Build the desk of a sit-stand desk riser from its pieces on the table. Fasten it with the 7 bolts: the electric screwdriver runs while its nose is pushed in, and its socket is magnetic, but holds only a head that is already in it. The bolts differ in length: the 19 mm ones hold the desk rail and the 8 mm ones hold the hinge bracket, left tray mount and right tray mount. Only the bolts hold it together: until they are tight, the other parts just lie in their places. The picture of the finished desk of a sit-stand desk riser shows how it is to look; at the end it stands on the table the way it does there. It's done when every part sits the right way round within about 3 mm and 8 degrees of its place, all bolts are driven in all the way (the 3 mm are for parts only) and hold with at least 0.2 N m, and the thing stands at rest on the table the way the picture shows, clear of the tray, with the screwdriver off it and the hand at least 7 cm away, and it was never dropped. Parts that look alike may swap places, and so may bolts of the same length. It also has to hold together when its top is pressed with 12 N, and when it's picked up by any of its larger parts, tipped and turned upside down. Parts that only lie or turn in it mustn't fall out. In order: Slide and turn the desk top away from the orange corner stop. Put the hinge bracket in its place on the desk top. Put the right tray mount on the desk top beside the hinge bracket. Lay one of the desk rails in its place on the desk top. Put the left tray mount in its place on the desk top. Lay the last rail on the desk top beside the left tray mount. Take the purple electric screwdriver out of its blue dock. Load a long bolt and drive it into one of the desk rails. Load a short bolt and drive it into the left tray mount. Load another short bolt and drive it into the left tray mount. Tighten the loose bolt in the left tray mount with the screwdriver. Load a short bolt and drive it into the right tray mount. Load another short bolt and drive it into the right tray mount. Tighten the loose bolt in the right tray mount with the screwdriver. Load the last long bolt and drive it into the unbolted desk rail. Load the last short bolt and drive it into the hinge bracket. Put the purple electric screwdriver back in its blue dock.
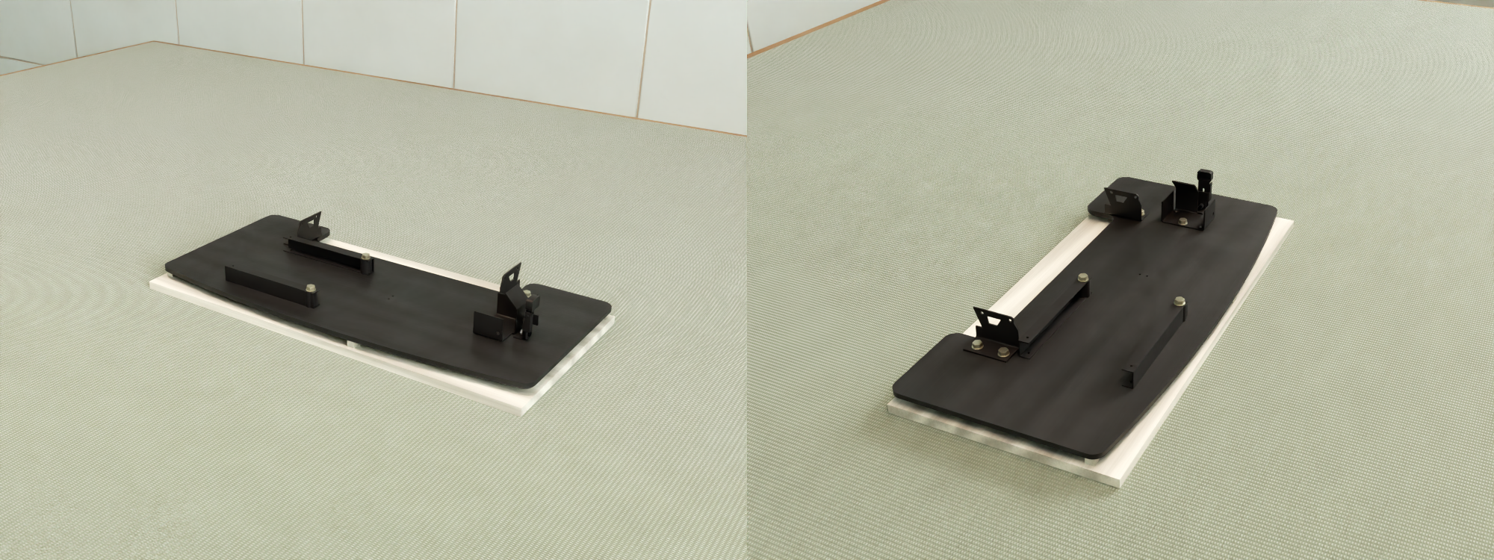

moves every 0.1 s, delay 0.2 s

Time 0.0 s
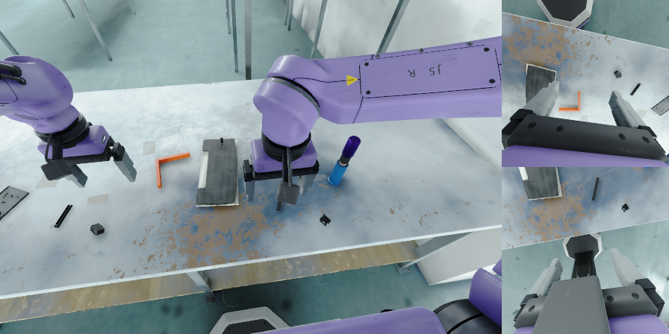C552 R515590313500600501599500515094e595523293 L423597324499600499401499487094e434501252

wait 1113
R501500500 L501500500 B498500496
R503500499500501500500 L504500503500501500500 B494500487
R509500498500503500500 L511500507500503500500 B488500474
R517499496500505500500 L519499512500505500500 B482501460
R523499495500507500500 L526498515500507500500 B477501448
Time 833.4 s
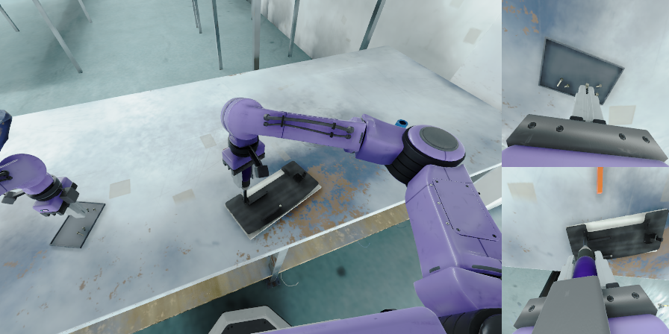C552 R498623344499600501579500562037e579572320 L371654332503600500492500600002e372564256

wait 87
R500500500
hold
R501500500
hold
R502500501
hold
hold
hold
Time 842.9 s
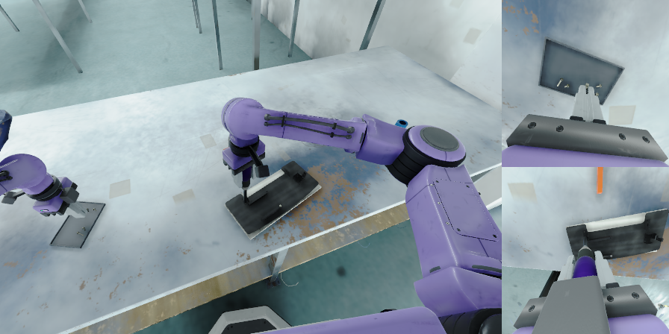C552 R498623344499600501579500562037e579572320 L371654332503600500492500600002e372564256

hold
R500499499
R500499498
R499500498
hold
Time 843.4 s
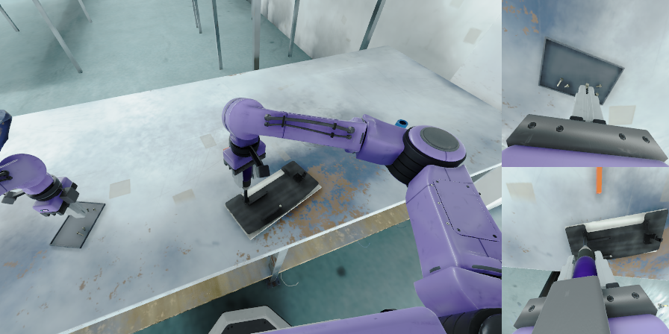C552 R498624344499600501579500562037e579572320 L371654332503600500492500600002e372564256

R500499498
hold
hold
hold
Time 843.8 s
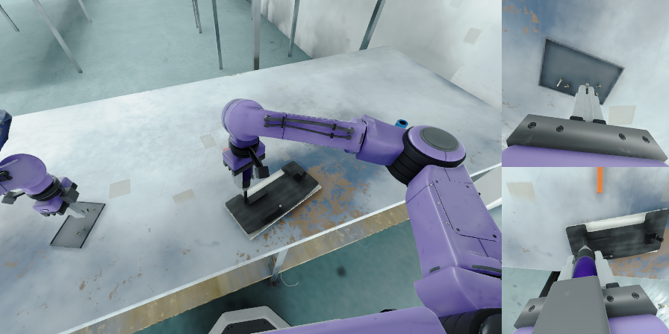C552 R498624343499600501579500562037e579572320 L371654332503600500492500600002e372564256

R500499500
R500499501
hold
hold
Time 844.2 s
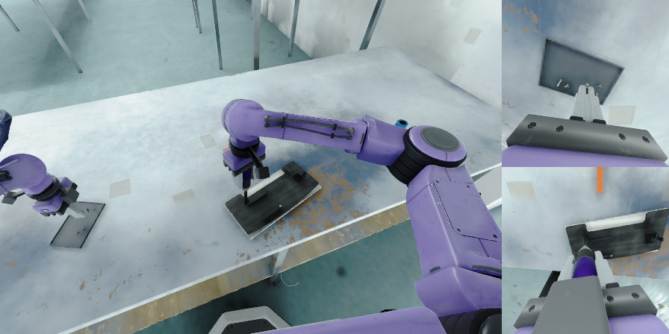C552 R498624343499600501579500562037e579572320 L371654332503600500492500600002e372564256

R500499500
hold
hold
hold
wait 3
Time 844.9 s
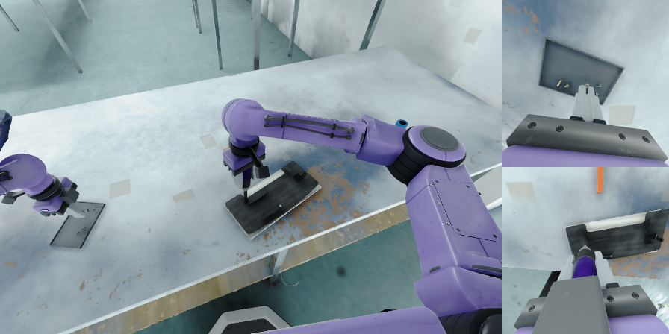C552 R498624344499600501579500562037e579572320 L371654332503600500492500600002e372564256

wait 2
R500499500
hold
R500501500
R500503499
R500505499
hold
R500499500
hold
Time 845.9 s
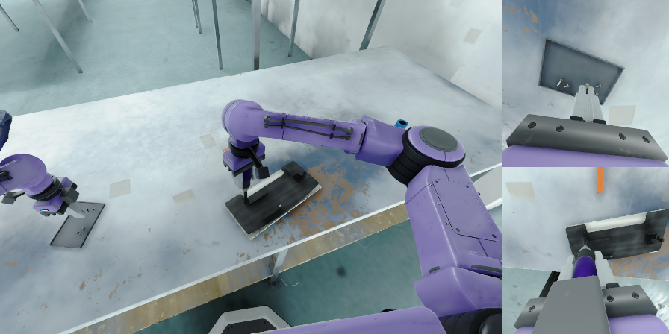C552 R498624344499600501579500562037e579572320 L371654332503600500492500600002e372564256

hold
hold
hold
hold
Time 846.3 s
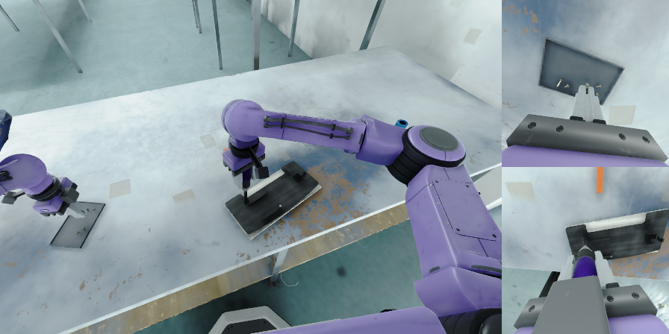C552 R498624344499600501579500562037e579572320 L371655332503600500492500600002e372564256

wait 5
R500501500
R499503500
R499505499
R500507499
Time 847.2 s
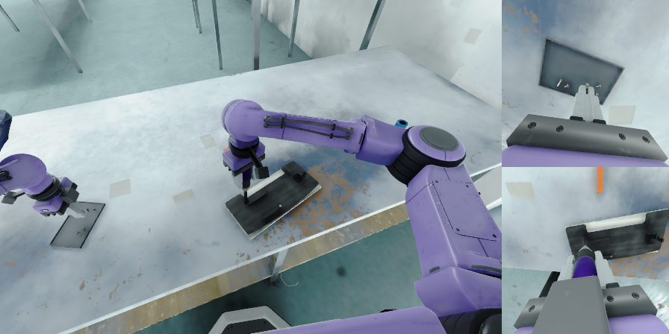C552 R498624344499600501579500562037e579572320 L371654332503600500492500600002e372564256

R500507500
hold
hold
hold
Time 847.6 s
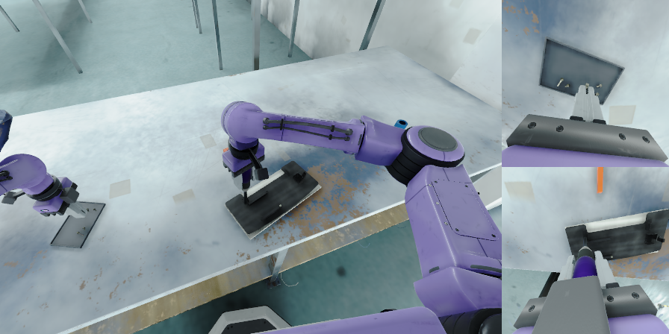C552 R498625344500600501579500562037e578572320 L371654332503600501492500600002e372564256

R500505500
hold
R501505500
R501504500
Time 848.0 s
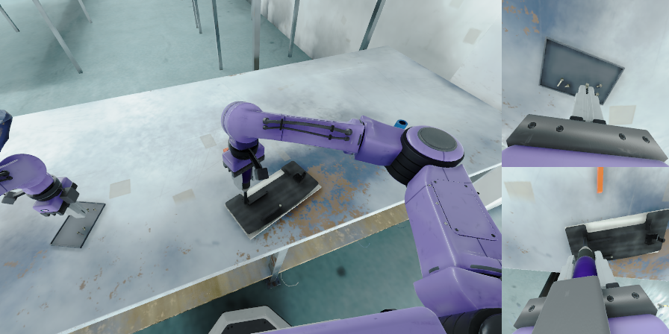C552 R498625344500600501579500562037e578572320 L371654332503600501492500600002e372564256

hold
hold
R500504500
hold
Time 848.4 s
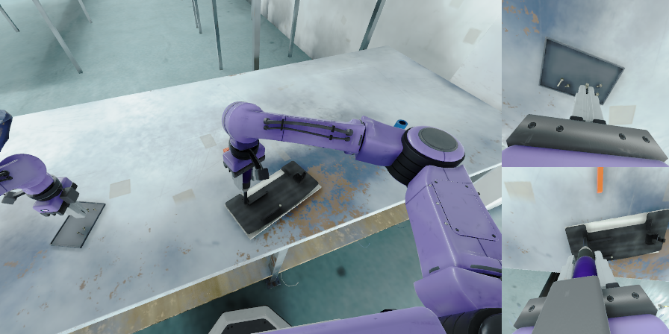C552 R498626344499600501579500562037e579573320 L371654332503600501492500600002e372564256

R500502500
R500499500
R500498500
hold
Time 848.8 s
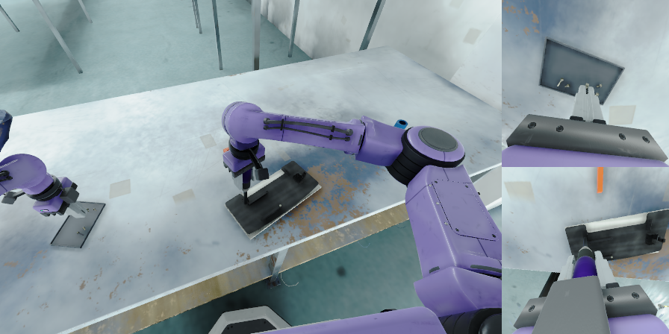C552 R498625344499600501579500562037e579573320 L371654332503600501492500600002e372564256

hold
hold
hold
hold
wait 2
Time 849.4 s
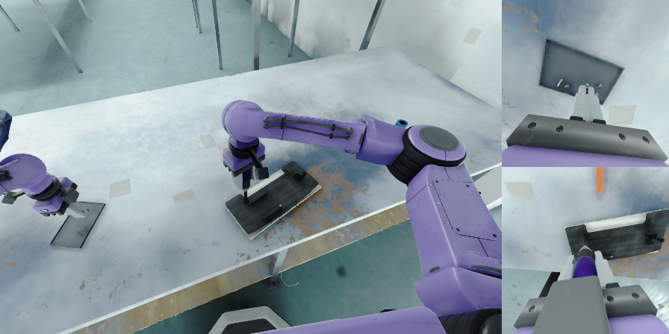C552 R498625344499600501579500562037e579572320 L371654332503600500492500600002e372564256

hold
hold
hold
hold
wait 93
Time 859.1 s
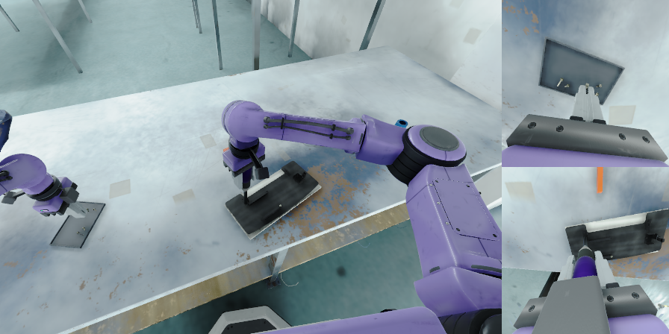C552 R498625344499600501579500562037e579572320 L371654332503600500492500600002e372564256

hold
hold
hold
hold
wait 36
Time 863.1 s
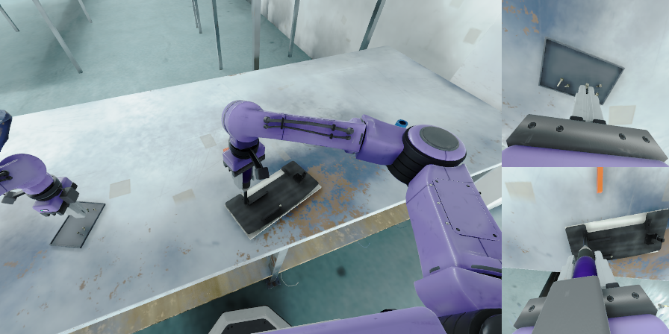C552 R498625344499600501579500562037e579572320 L371654332503600500492500600002e372564256

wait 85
L500499500
L501492500500499499500
L504484500500497498500
L513481500500489493500
L523483499500480487500
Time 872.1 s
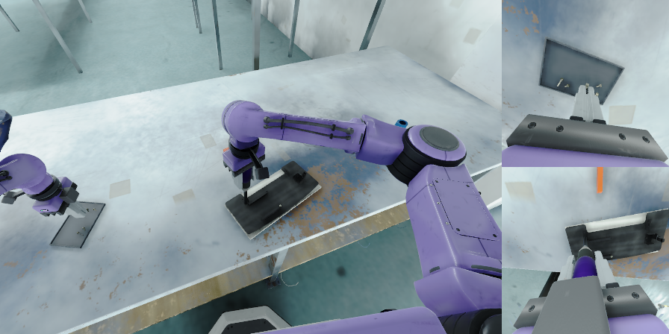C552 R498625344499600501579500562037e579572320 L371654332503600500492500600002e372564256

L532489499500472481500
R500500500 L538495499501468478500
L540498500501465476500
L541499500501465475500
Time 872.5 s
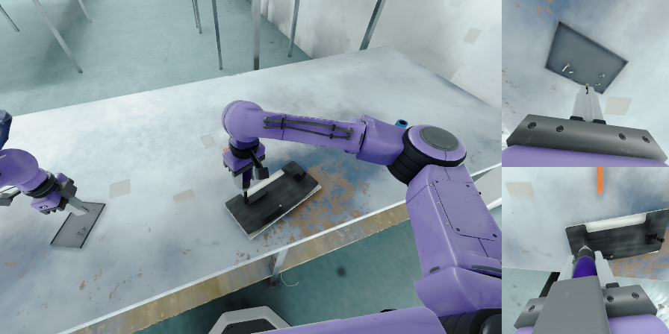C552 R498625344499600501579500562037e579572320 L376649332514599502476501597002e371563253

L541498500501464475500
R500500499 L540498500501464475500
R498501497503500498500 L539497501501463475500
R495501493506500496500 L538496502500463475500
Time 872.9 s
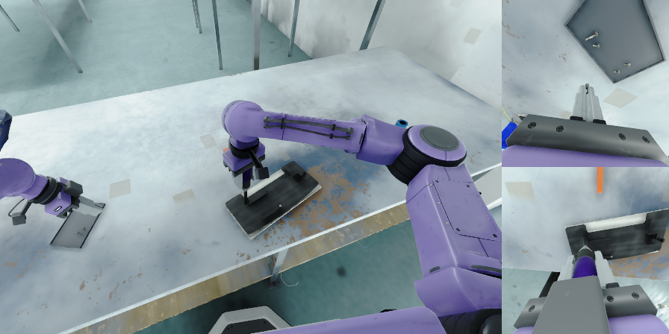C552 R498625344499600501579500562037e579572320 L389648332535593513443510582002e370565247

R492501490508500494500 L538496502499464475500
R491502489509500493500e484494503 L539497502497464475500
R491502488509500492500 L540498500495465474500
R491502488509500493500 L540499499492465474500
